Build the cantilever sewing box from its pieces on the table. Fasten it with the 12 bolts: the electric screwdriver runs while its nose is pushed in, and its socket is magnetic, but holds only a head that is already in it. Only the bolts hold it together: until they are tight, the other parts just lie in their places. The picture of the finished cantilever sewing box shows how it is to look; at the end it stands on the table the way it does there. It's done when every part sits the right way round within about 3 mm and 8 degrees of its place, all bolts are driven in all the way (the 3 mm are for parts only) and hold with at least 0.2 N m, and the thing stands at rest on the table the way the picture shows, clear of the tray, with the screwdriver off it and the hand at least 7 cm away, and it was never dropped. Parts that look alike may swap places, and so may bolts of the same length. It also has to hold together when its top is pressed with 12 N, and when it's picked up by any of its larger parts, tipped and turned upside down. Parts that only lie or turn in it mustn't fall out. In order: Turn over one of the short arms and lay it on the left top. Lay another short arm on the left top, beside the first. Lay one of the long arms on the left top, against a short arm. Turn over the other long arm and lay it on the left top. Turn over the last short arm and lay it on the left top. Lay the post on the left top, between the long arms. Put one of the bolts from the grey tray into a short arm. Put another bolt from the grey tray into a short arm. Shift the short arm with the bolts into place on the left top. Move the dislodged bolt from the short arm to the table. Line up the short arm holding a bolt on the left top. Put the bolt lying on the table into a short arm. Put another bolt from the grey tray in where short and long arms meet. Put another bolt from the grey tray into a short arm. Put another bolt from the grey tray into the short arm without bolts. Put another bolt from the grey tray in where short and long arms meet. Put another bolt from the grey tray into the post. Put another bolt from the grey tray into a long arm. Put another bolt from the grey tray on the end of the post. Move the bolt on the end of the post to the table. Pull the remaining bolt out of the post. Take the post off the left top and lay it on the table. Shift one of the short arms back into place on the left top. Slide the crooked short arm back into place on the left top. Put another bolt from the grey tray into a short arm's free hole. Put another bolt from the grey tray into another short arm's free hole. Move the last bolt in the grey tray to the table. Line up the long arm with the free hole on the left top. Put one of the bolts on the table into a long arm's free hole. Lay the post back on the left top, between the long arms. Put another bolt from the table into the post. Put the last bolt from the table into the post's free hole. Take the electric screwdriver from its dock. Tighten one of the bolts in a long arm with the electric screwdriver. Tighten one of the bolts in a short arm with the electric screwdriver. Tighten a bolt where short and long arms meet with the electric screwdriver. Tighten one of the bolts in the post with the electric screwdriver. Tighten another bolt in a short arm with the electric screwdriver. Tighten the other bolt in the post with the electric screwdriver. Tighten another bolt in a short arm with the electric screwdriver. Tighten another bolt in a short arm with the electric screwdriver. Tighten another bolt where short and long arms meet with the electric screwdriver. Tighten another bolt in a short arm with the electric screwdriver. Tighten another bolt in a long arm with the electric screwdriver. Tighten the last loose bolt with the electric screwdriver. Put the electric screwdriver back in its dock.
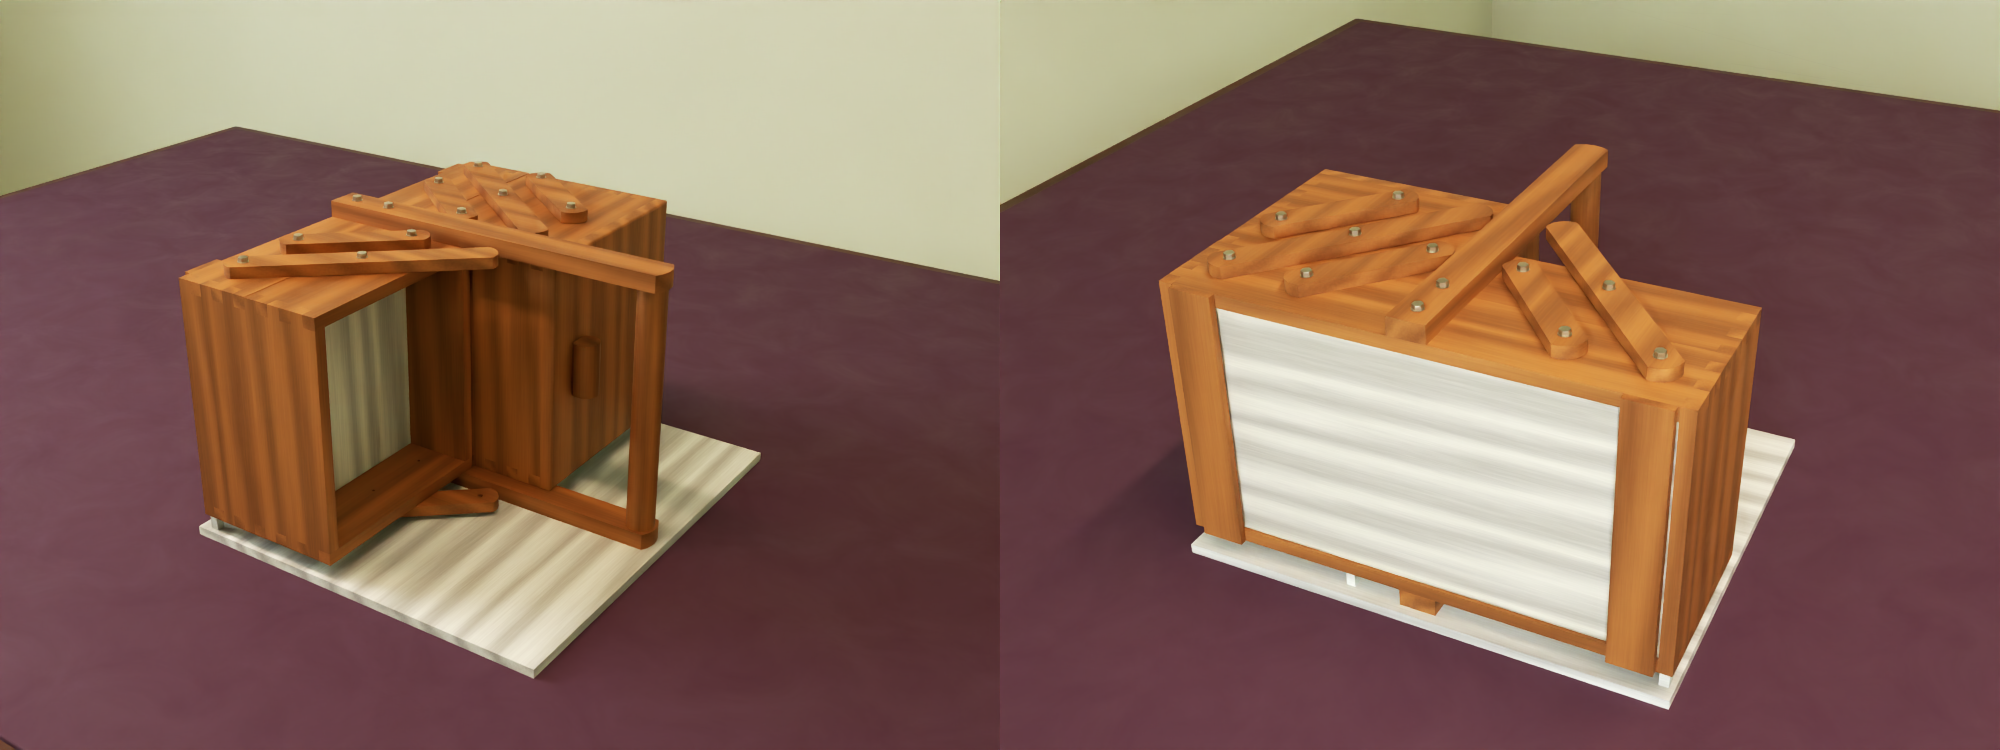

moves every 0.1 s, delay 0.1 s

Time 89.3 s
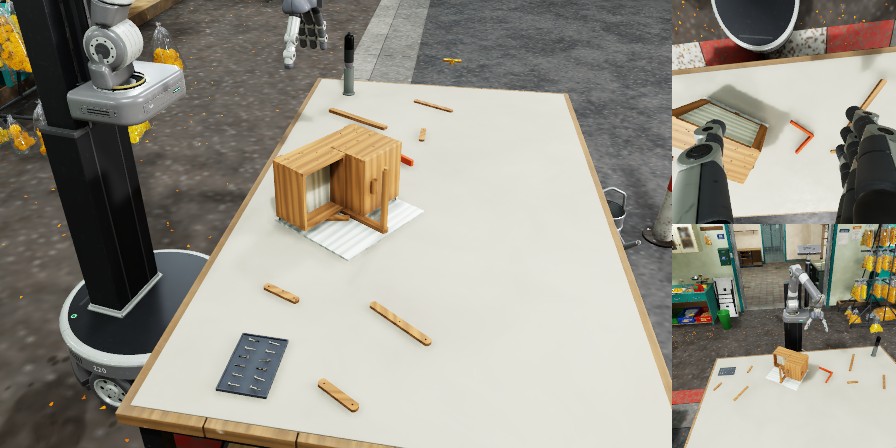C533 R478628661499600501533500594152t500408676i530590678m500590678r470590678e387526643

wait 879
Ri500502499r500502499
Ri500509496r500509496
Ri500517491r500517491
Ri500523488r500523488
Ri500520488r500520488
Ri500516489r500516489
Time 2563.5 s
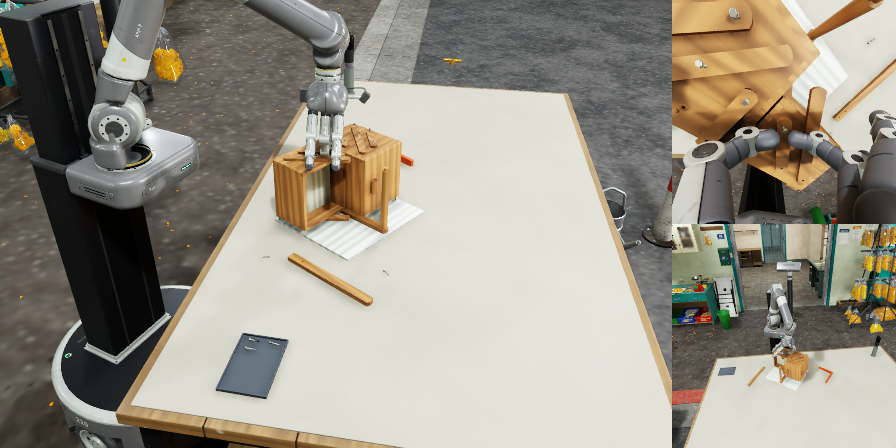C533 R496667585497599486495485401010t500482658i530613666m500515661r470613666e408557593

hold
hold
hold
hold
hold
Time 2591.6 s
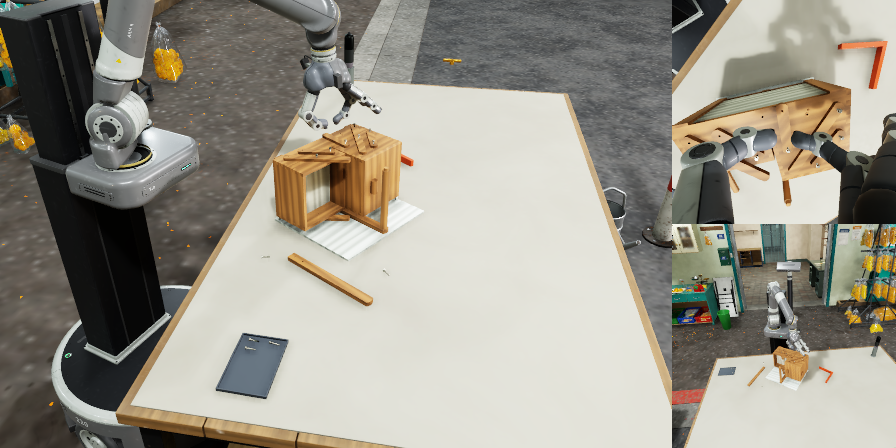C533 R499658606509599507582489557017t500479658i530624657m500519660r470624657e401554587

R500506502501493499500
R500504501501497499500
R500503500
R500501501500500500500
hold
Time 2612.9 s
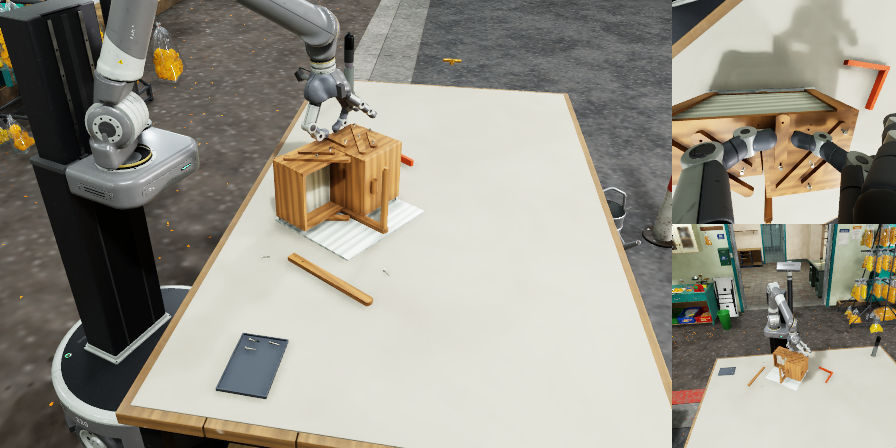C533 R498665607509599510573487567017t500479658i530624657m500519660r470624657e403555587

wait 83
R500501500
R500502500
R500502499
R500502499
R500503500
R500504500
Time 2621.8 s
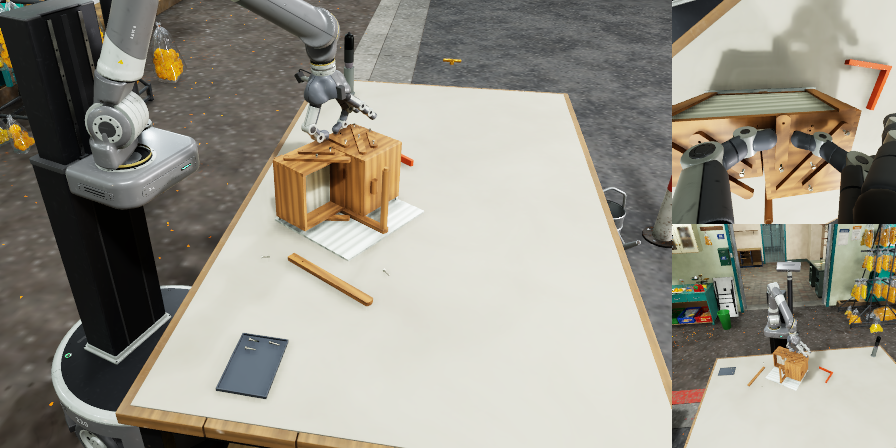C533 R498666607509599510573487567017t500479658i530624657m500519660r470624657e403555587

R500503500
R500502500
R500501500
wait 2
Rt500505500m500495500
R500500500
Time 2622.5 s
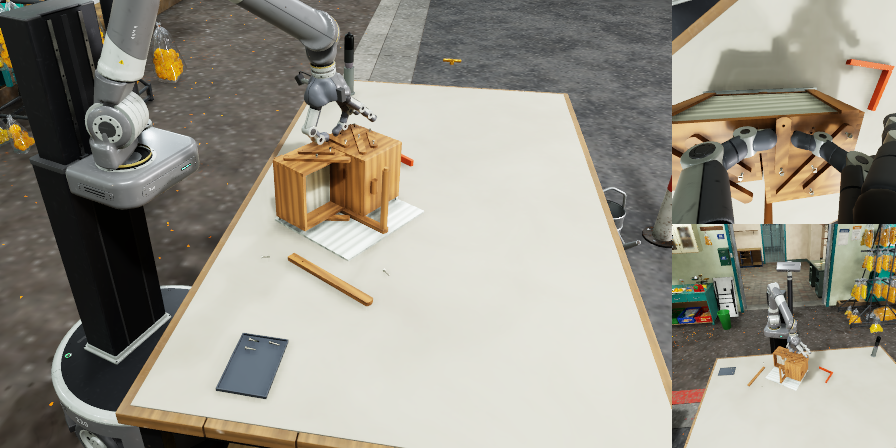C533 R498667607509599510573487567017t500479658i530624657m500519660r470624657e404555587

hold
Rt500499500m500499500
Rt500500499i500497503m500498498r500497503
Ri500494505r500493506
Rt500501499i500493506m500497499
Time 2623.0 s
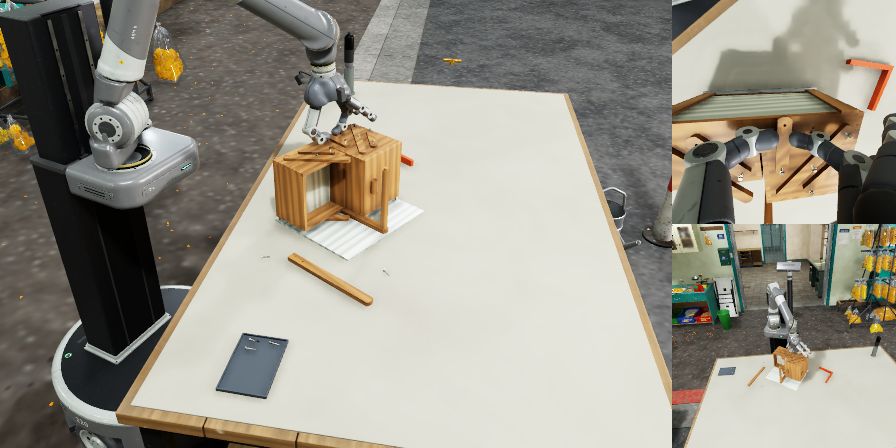C533 R498667607509599510573487567011t500482658i530624657m500516660r470624657e404555587

Ri500493506r500496503
Ri500494504r500497503
Rr500496503
hold
Ri500499501r500499501
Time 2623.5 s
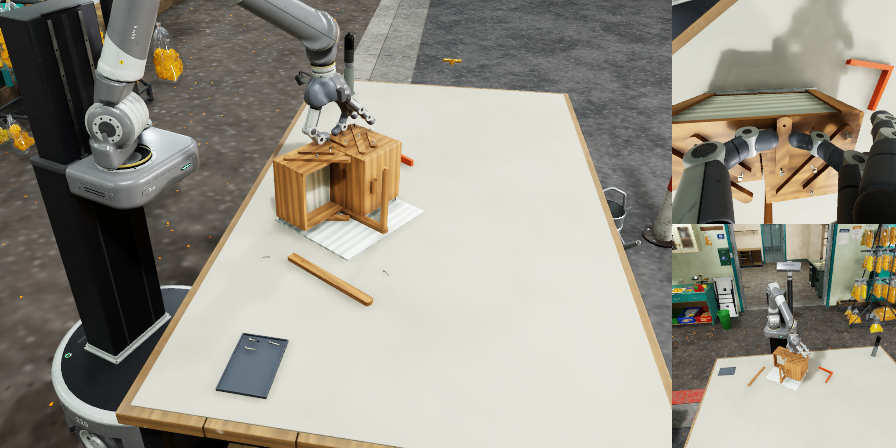C533 R498667607509599510573487567011t500481658i530614665m500516660r470617664e404555587

Rr500499501
Rr500499500
Rr500502498
Rr500501499e501500493
Rr500499501
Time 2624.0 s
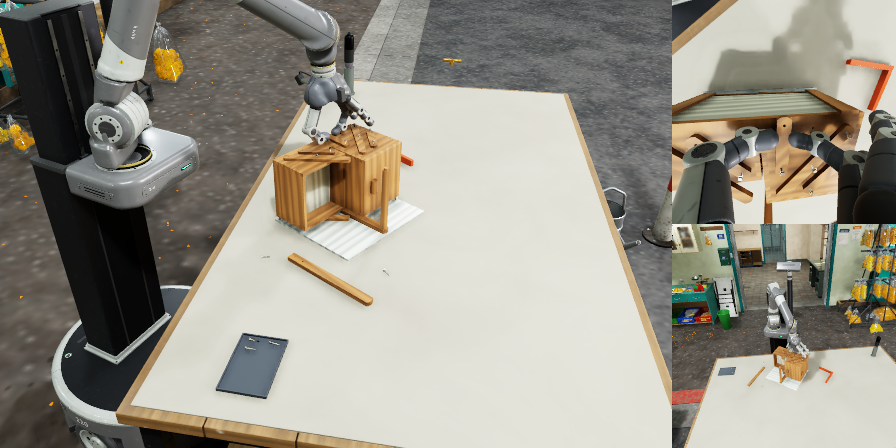C533 R498667607509599510573487567011t500481658i530613666m500516660r470614666e404555587

Rr500497502
hold
hold
hold
hold
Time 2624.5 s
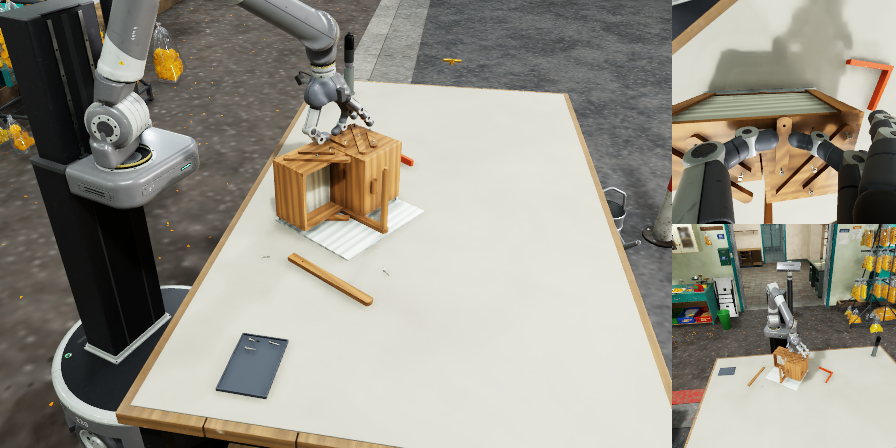C533 R498667607509599510573487567011t500481658i530613666m500516660r470612666e404555585

hold
hold
hold
hold
hold
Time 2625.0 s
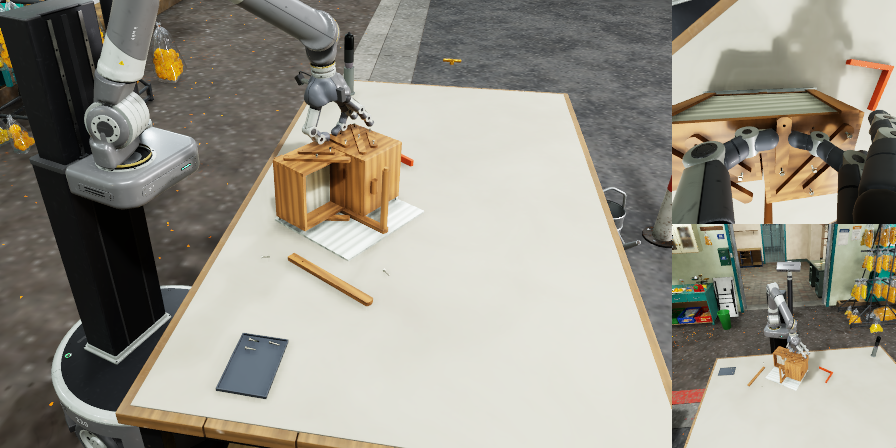C533 R498667607509599510573487567011t500481658i530613666m500515660r470613666e404555585

hold
hold
hold
hold
hold
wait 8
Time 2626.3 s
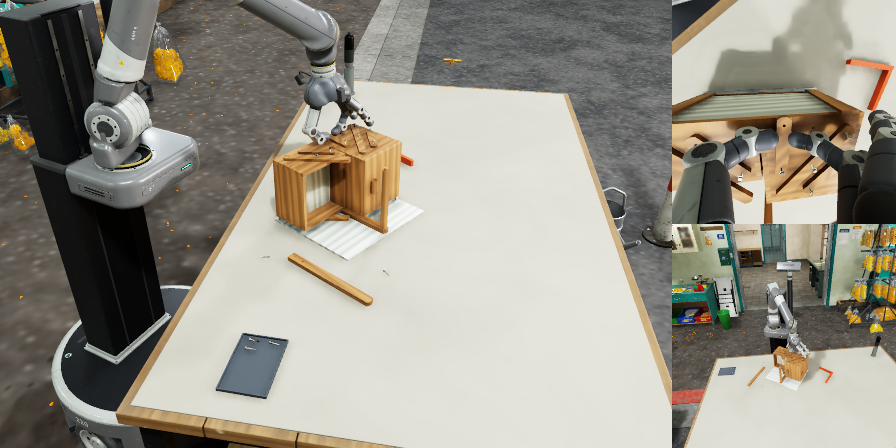C533 R498667607509599510573487567011t500481658i530613666m500515660r470613666e404555585

hold
hold
hold
hold
hold
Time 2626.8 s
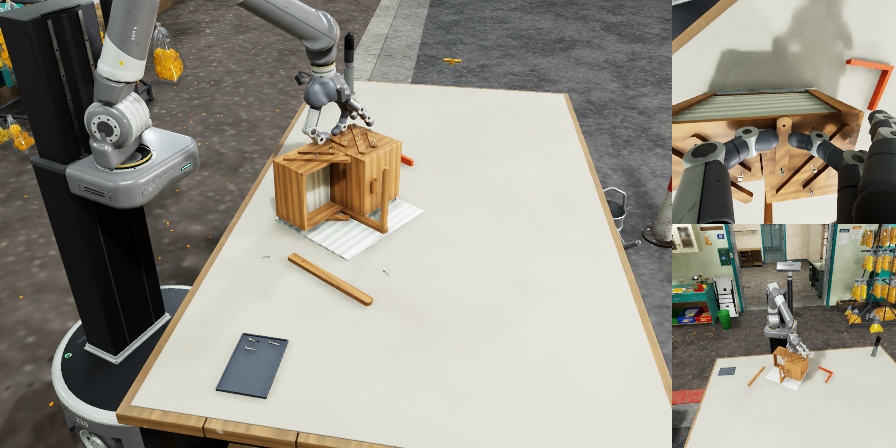C533 R498667607509599510573487567011t500481658i530613666m500515660r470613666e404555585

hold
hold
hold
hold
hold
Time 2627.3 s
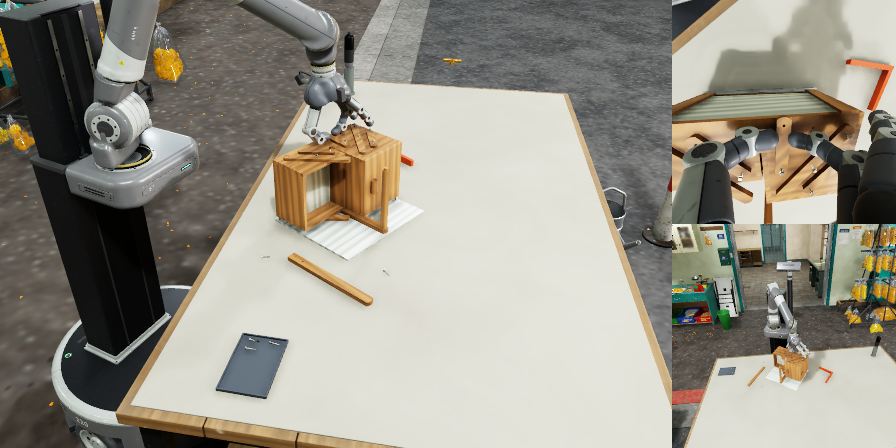C533 R498667607509599510573487567011t500481658i530613666m500515660r470613666e404555585

hold
Rt500502500
hold
hold
hold
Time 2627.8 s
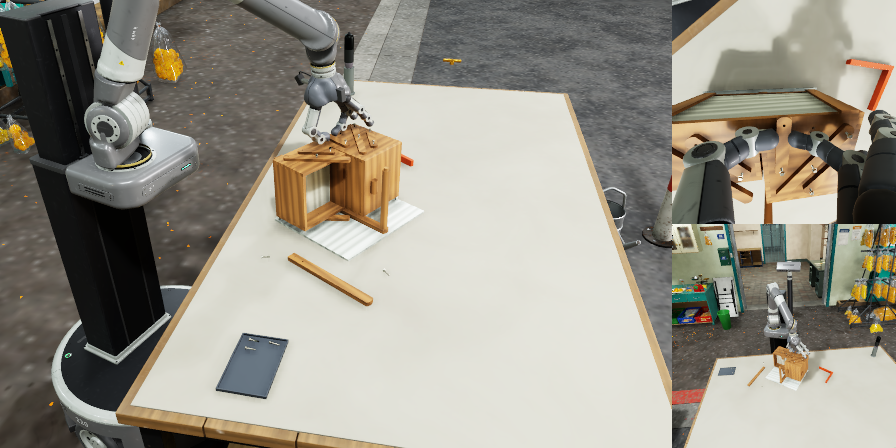C533 R498667607509599510573487567010t500482658i530613666m500515660r470613666e404555585

hold
hold
hold
Rt500502499m500497499
hold
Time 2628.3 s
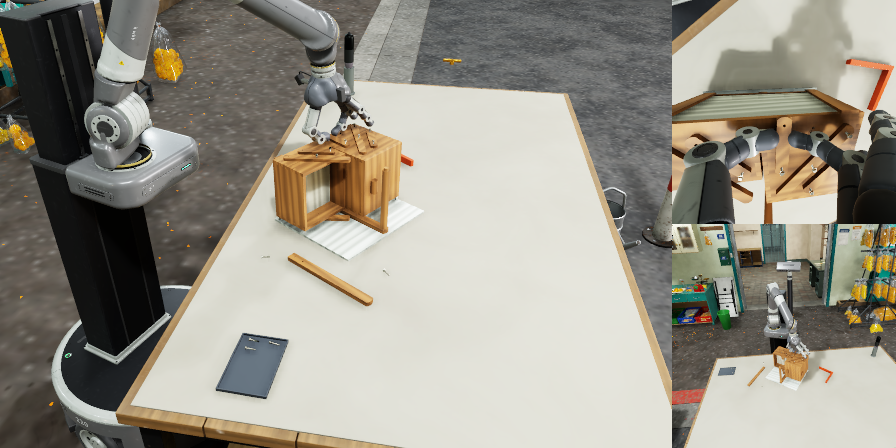C533 R498667607509599510573487567010t500482658i530613666m500515660r470613666e404555585

hold
hold
hold
hold
hold
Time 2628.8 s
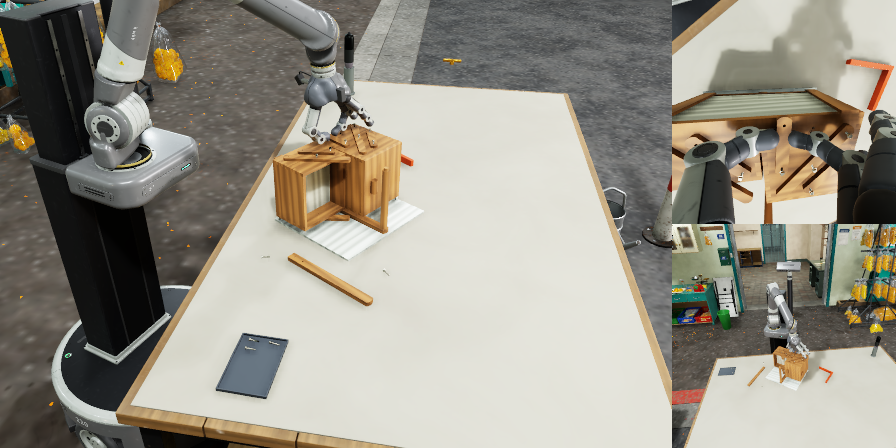C533 R498667607509599510573487567010t500482658i530613666m500515660r470613666e404555585

hold
hold
hold
hold
hold
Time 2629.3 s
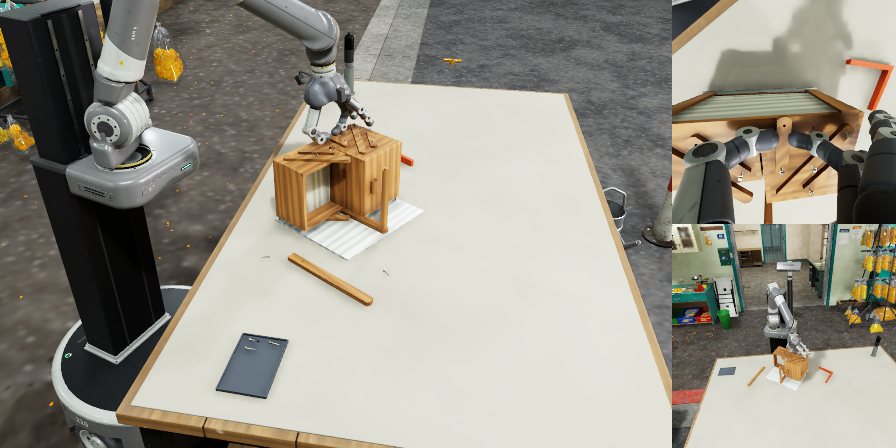C533 R498667607509599510573487567010t500482658i530613666m500515660r470613666e404555585

hold
hold
hold
hold
hold
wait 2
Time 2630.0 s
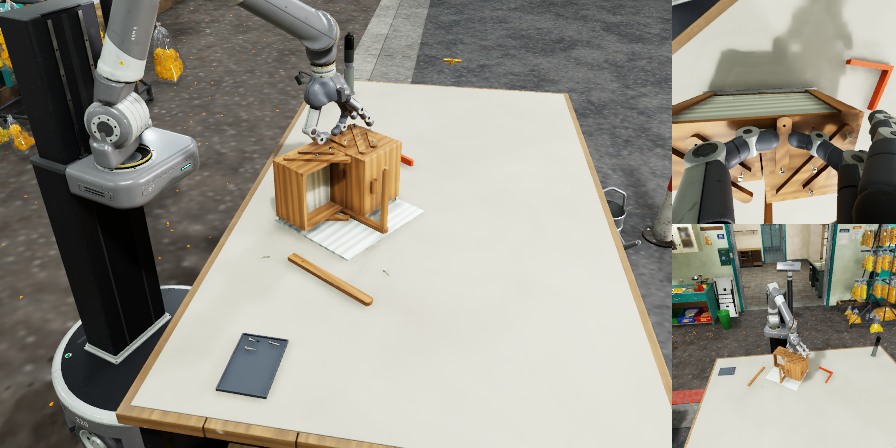C533 R498667607509599510573487567010t500482658i530613666m500515660r470613666e404555585

hold
hold
hold
hold
hold
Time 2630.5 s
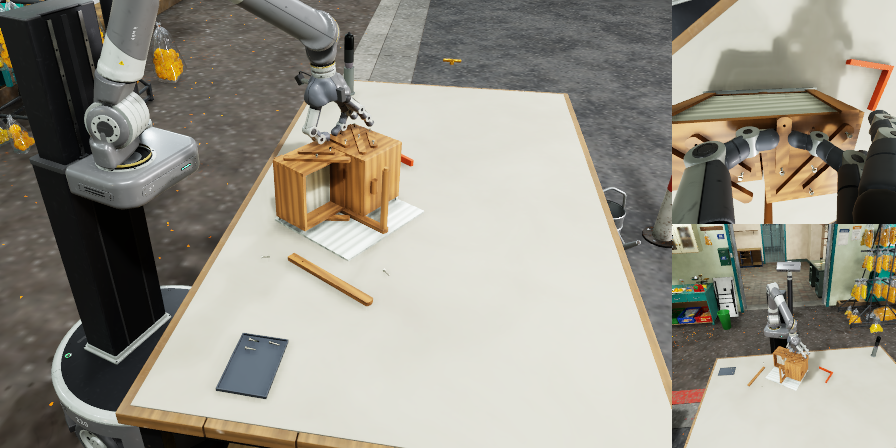C533 R498667607509599510573487567010t500482658i530613666m500515660r470613666e404555585

hold
hold
hold
hold
hold
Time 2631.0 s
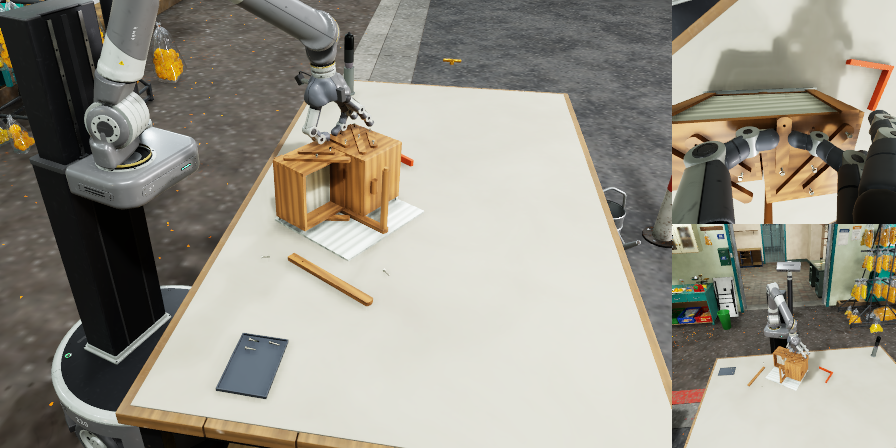C533 R498667607509599510573487567010t500482658i530613666m500515660r470613666e404555585

hold
hold
hold
hold
hold
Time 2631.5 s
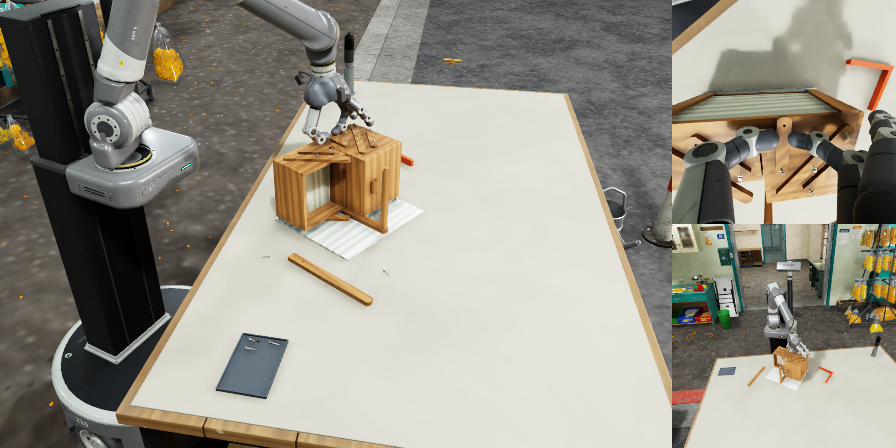C533 R498667607509599510573487567010t500482658i530613666m500515660r470613666e404555585

hold
hold
hold
hold
hold
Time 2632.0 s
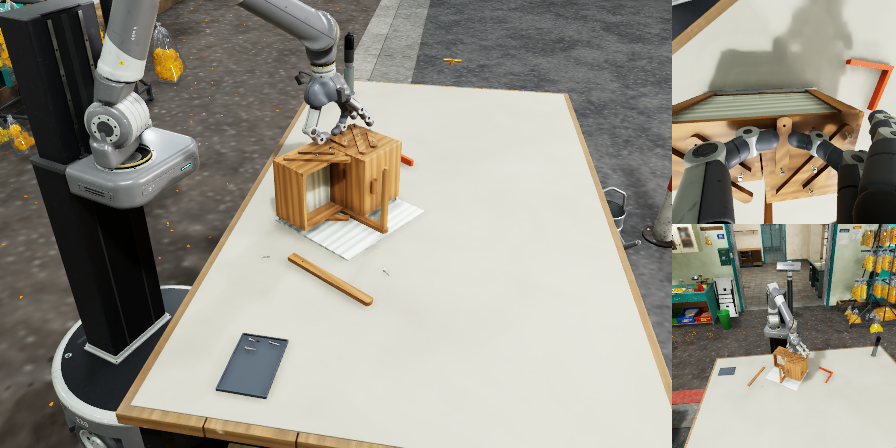C533 R498667607509599510573487567010t500482658i530613666m500515660r470613666e404555585

hold
hold
R500500501500501500500
R501500501500502500500
R501500501500503500500
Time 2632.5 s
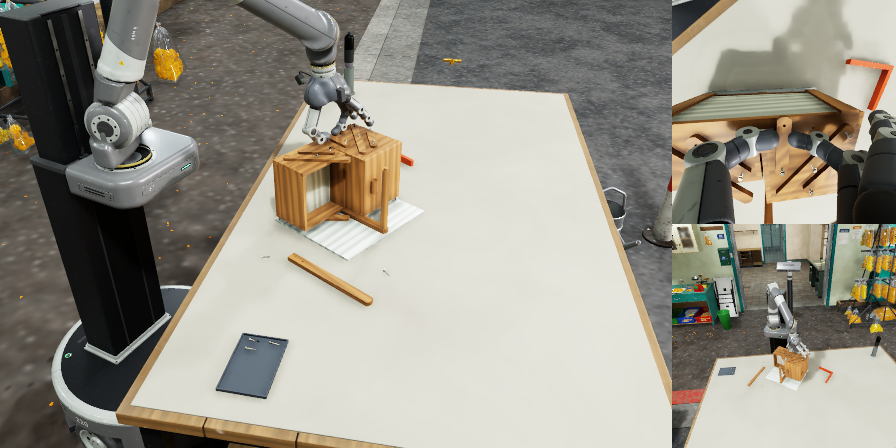C533 R498667607509599510573487567010t500482658i530613666m500515660r470613666e404555585

R501500501500503500500
R501500501500503500500
R502500500500504500500
R502500501500505500500
R502500501500505500500
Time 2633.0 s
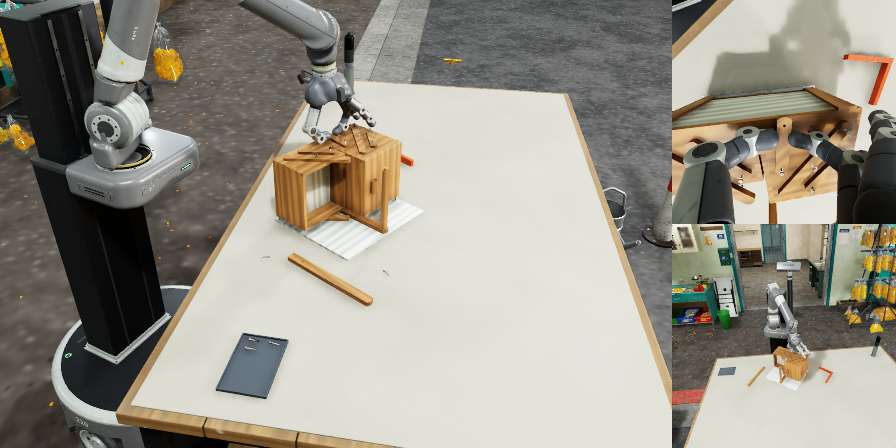C533 R499667608509599509577487562010t500482658i530613666m500515660r470613666e405556585

R502500501500505500500
R502500501500506500500
R502500501500506500500
R502500501500506499500
R502500501500506499500
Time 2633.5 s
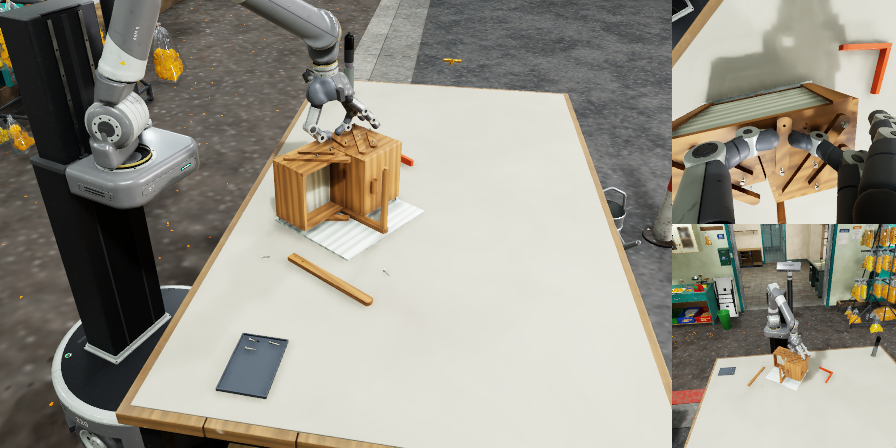C533 R501667608510599508584487553010t500482658i530613666m500515660r470613666e406556586

R502500501500506500500
R502500501500505500500
R502500501500505500500
R502500501500505500500
R502500501500504500500
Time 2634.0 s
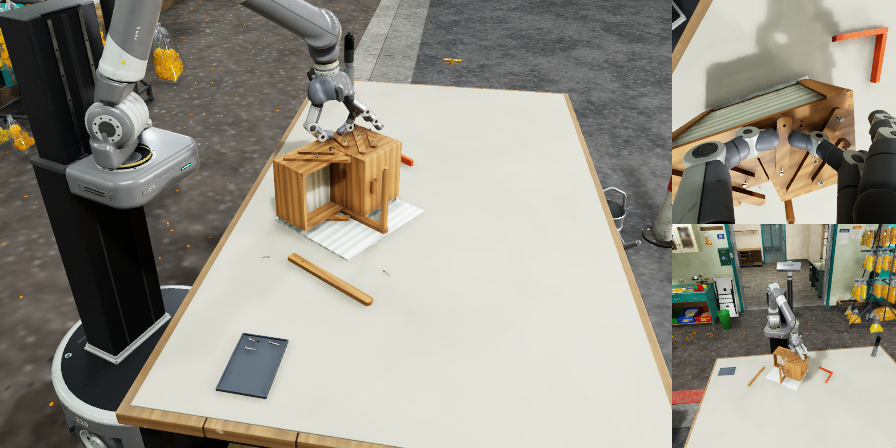C533 R502667609511599507589487544010t500482658i530613666m500515661r470613666e406556587

R502500501500504500500
R502500500500504500500
R502500500500503500500
R501500500500502500500
hold
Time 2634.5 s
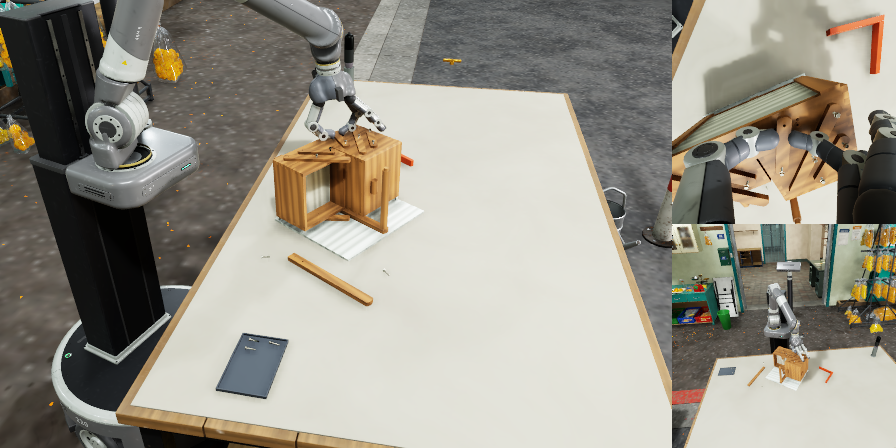C533 R503667609512599506592487537010t500482658i530613666m500515661r470613666e407556587

R500500500500501500500
hold
hold
hold
hold
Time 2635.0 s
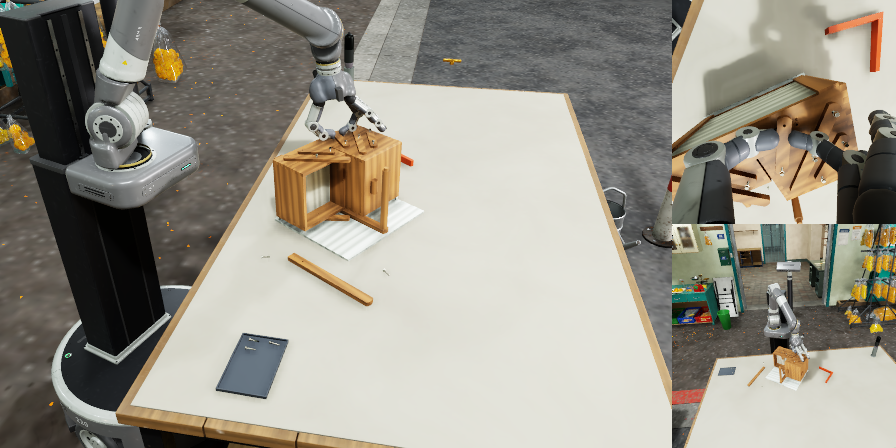C533 R503667609512599506593487535010t500482658i530613666m500515661r470613666e407556587

hold
hold
hold
hold
hold
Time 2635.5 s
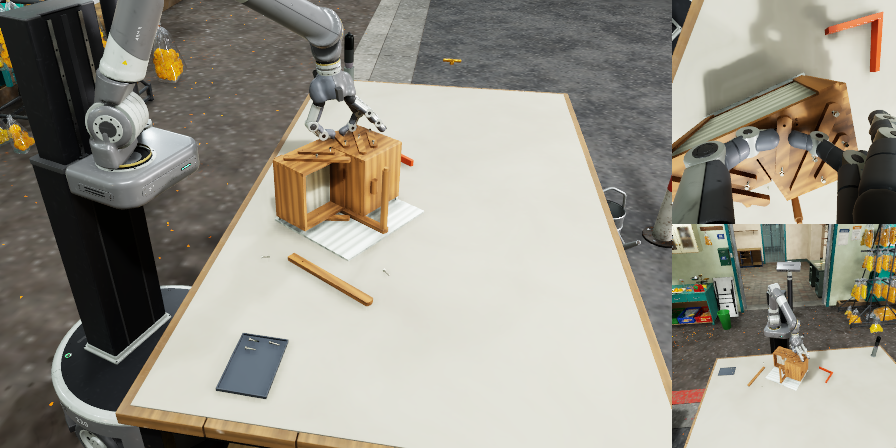C533 R503667609512599506593487535010t500482658i530613666m500515661r470613666e407556587

hold
hold
hold
hold
hold
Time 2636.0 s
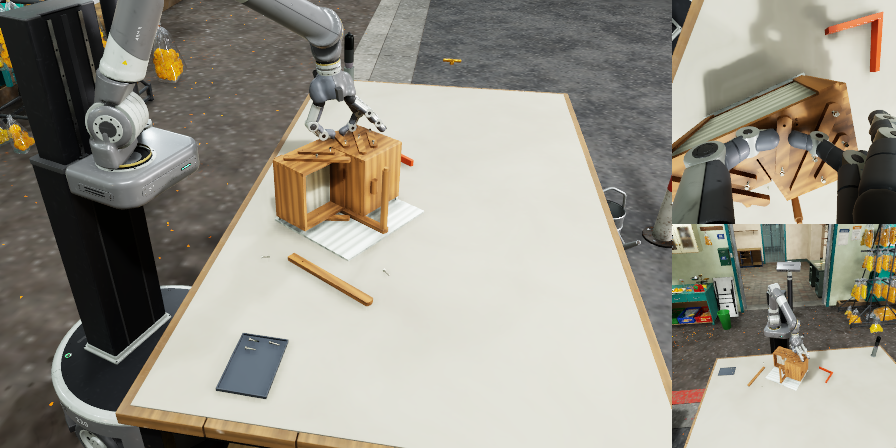C533 R503667609512599506593487535010t500482658i530613666m500515661r470613666e407556587

hold
hold
hold
hold
hold
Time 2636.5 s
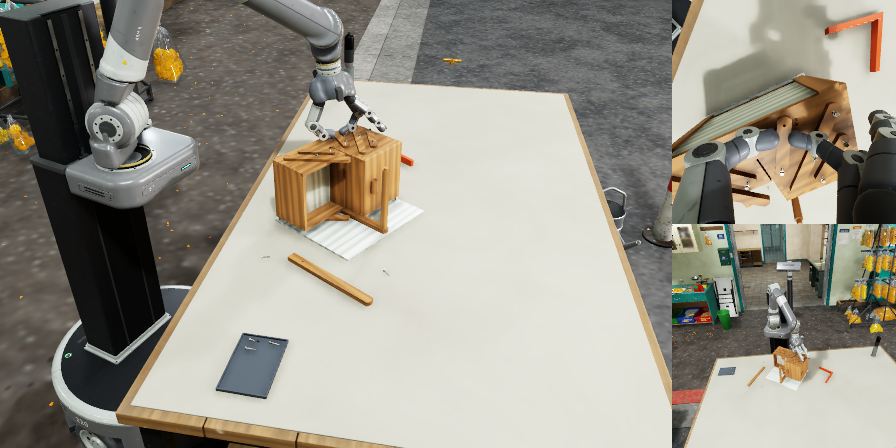C533 R503667609512599506593487535010t500482658i530613666m500515661r470613666e407556587

hold
hold
hold
hold
hold
hold
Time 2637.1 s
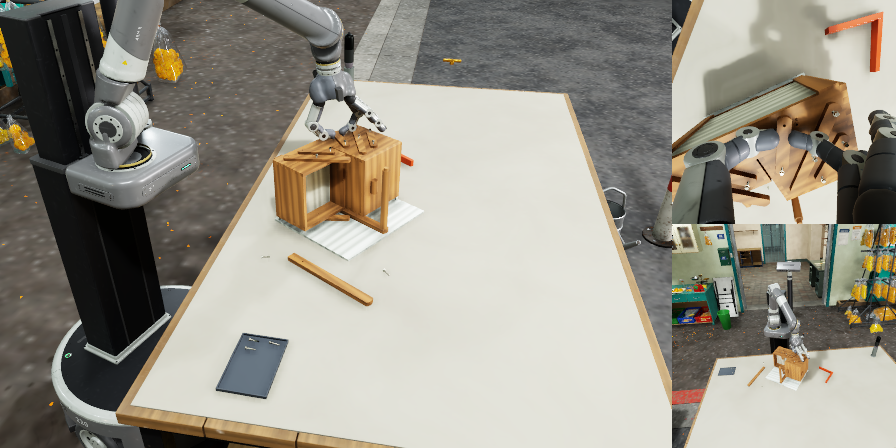C533 R503667609512599506593487535010t500482658i530613666m500515661r470613666e407556587

hold
hold
hold
hold
hold
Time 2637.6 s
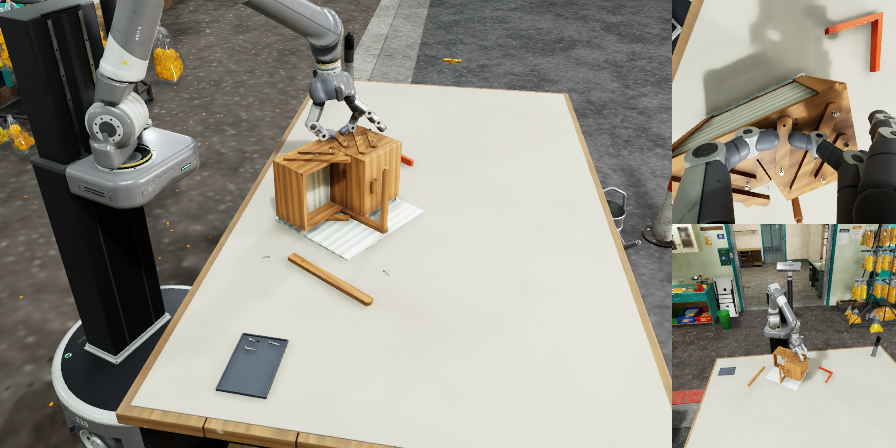C533 R503667609512599506593487535010t500482658i530613666m500515661r470613666e407556587

hold
hold
hold
hold
hold
hold
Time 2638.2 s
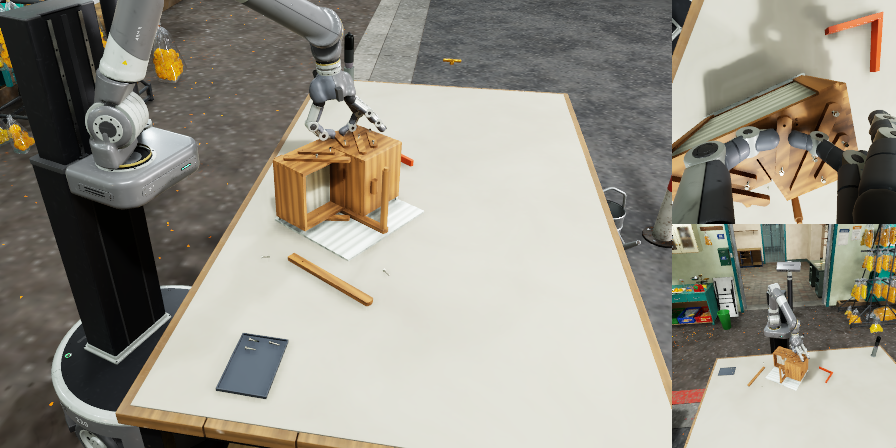C533 R503667609512599506593487535010t500482658i530613666m500515661r470613666e407556587

hold
hold
hold
hold
hold
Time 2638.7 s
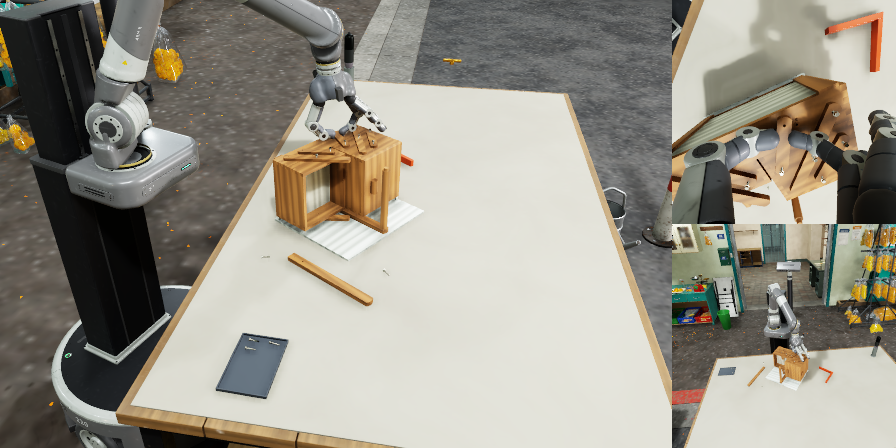C533 R503667609512599506593487535010t500482658i530613666m500515661r470613666e407556587

hold
hold
hold
hold
hold
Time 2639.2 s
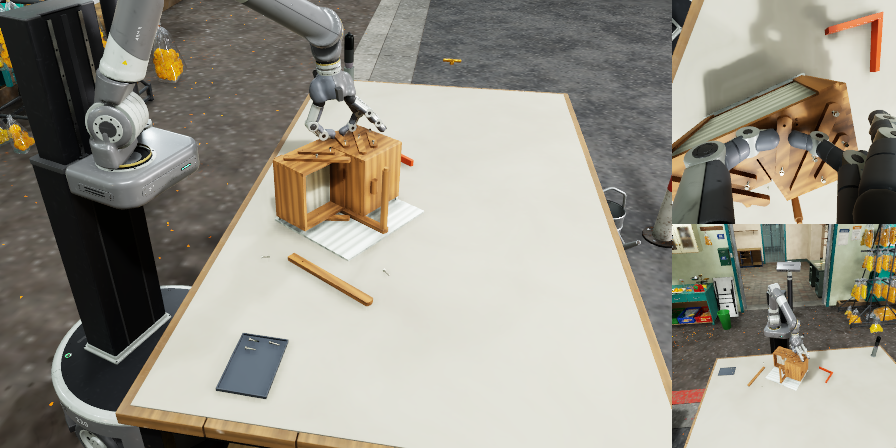C533 R503667609512599506593487535010t500482658i530613666m500515661r470613666e407556587

hold
hold
hold
hold
hold
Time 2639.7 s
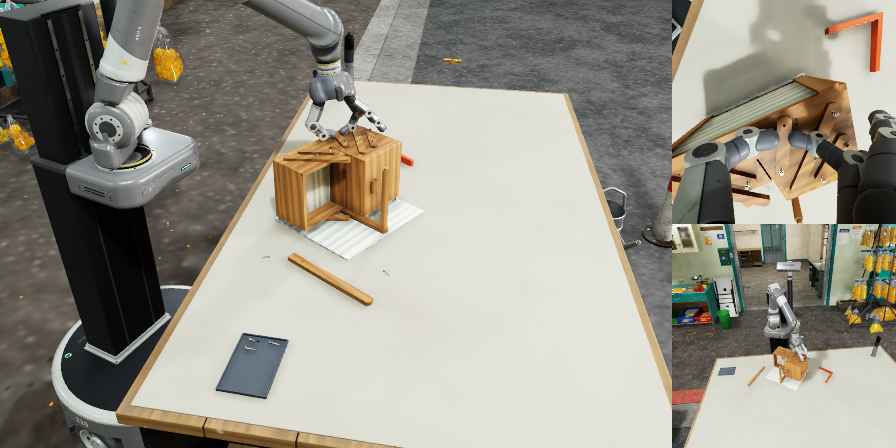C533 R503667609512599506593487535010t500482658i530613666m500515661r470613666e407556587

hold
hold
hold
hold
hold
hold
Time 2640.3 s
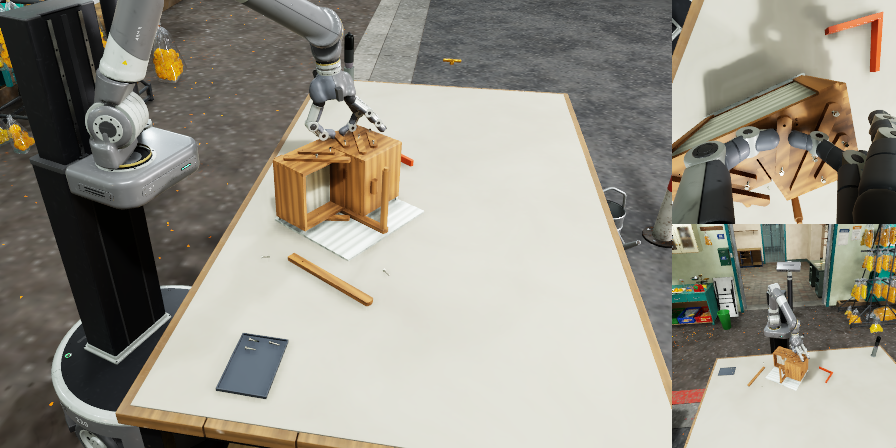C533 R503667609512599506593487535010t500482658i530613666m500515661r470613666e407556587

hold
hold
hold
hold
hold
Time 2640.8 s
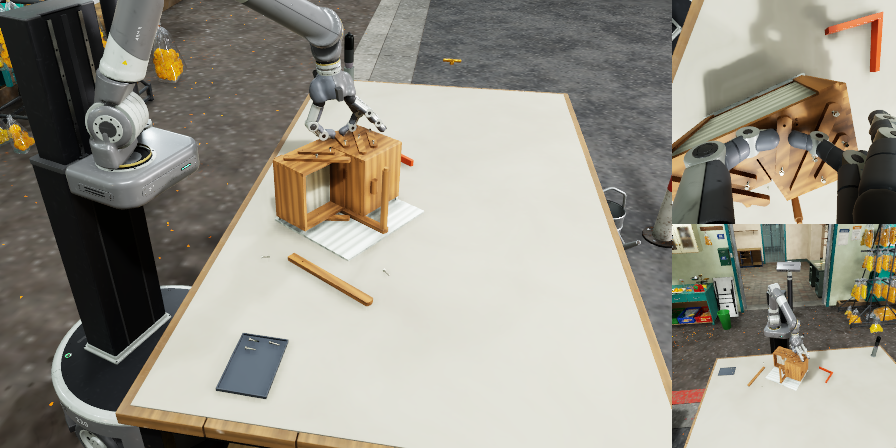C533 R503667609512599506593487535010t500482658i530613666m500515661r470613666e407556587

hold
hold
hold
hold
hold
hold
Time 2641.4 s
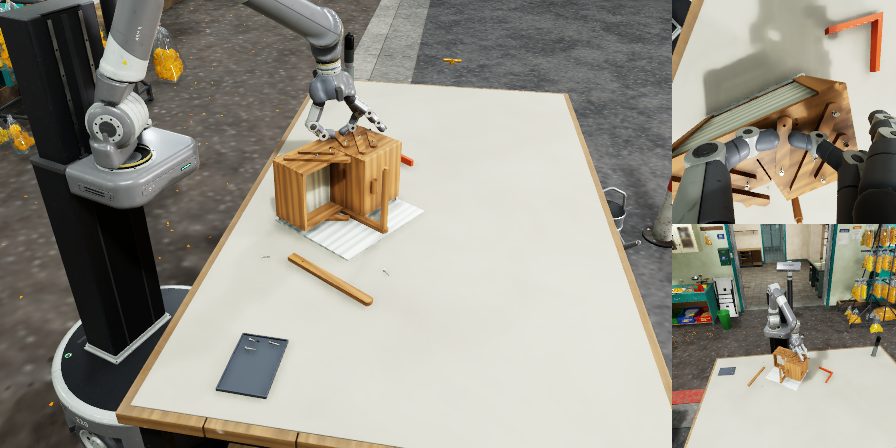C533 R503667609512599506593487535010t500482658i530613666m500515661r470613666e407556587

hold
hold
hold
hold
hold
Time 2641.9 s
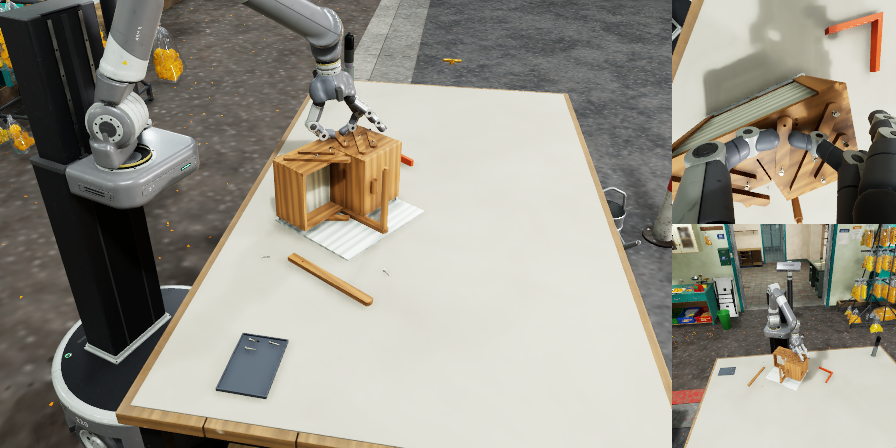C533 R503667609512599506593487535010t500482658i530613666m500515661r470613666e407556587

hold
hold
hold
hold
hold
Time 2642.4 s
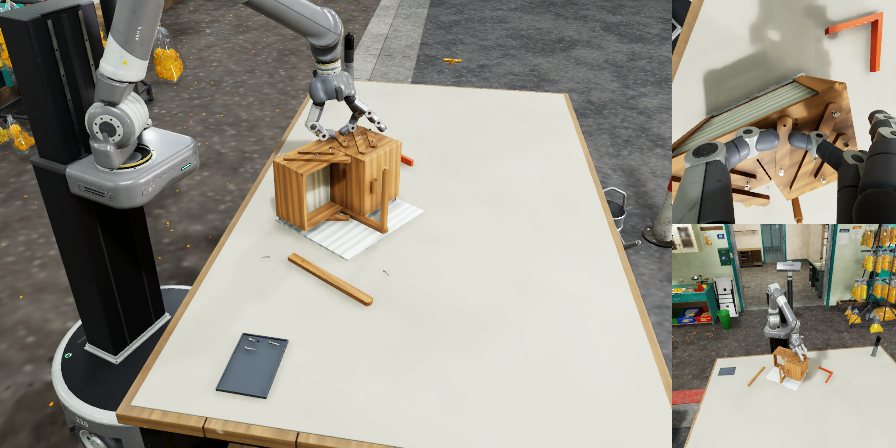C533 R503667609512599506593487535010t500482658i530613666m500515661r470613666e407556587

hold
hold
hold
hold
hold
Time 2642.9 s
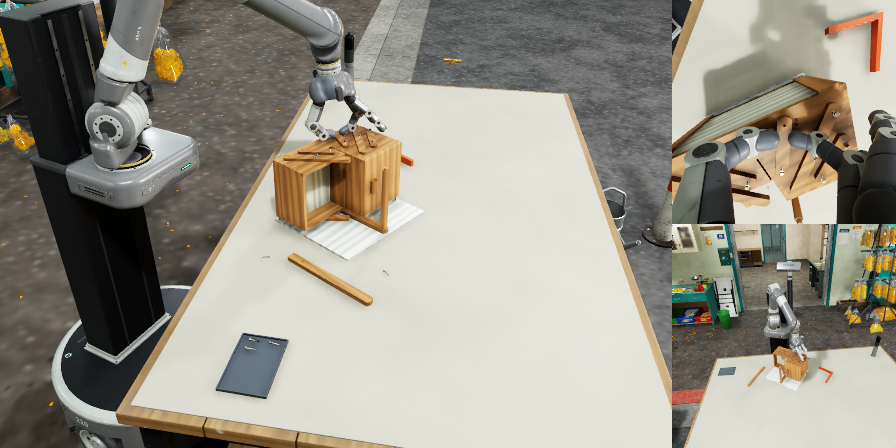C533 R503667609512599506593487535010t500482658i530613666m500515661r470613666e407556587

hold
hold
hold
hold
hold
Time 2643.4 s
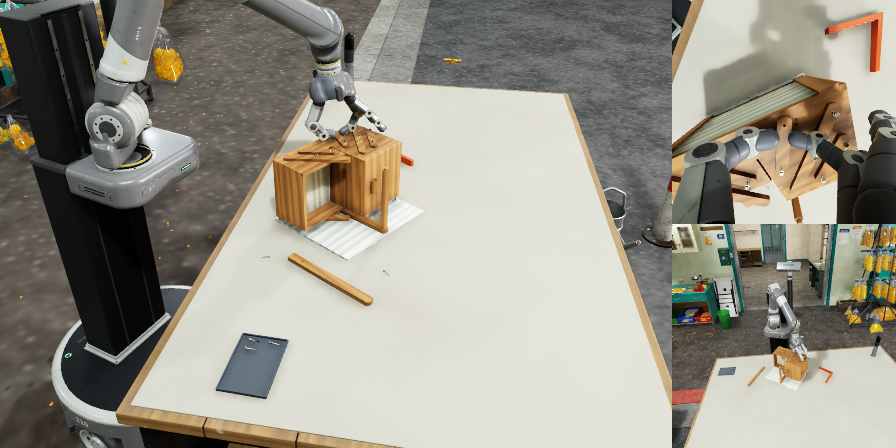C533 R503667609512599506593487535010t500482658i530613666m500515661r470613666e407556587

hold
hold
hold
hold
hold
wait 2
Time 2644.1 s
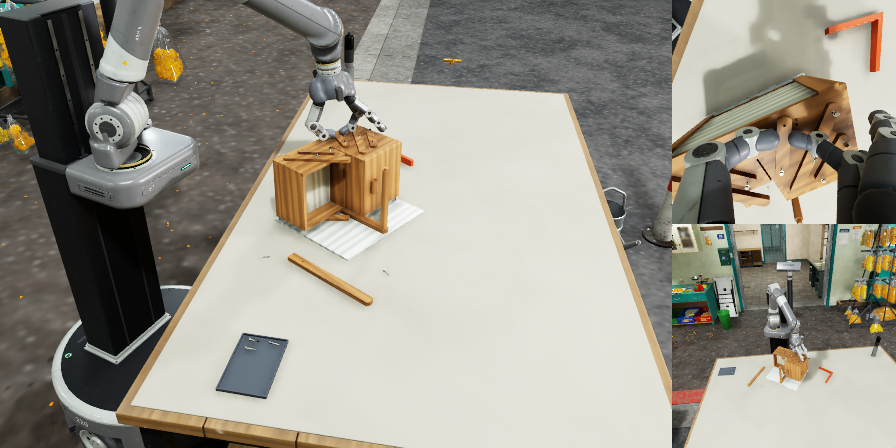C533 R503667609512599506593487535010t500482658i530613666m500515661r470613666e407556587

hold
hold
hold
hold
hold
hold
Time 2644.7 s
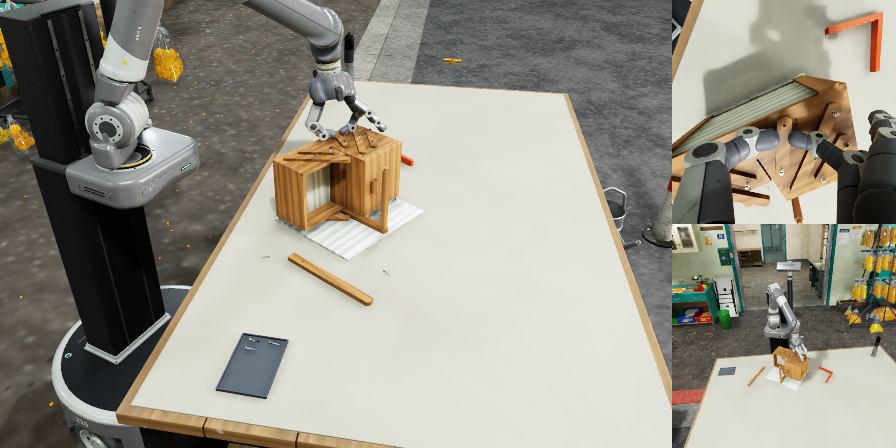C533 R503667609512599506593487535010t500482658i530613666m500515661r470613666e407556587

hold
hold
hold
hold
hold
